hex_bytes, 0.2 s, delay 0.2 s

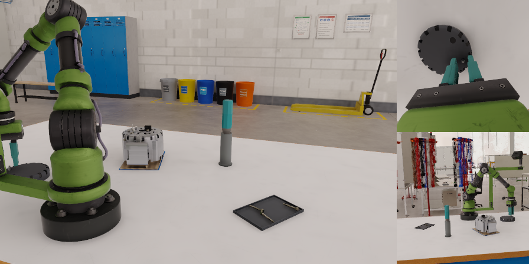R -565 330 855, 0 100 0, -92 0 -40, 26. Camera 383, 0 26 97, 100 -1 0

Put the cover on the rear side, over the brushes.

8007FE83F800800800BA2
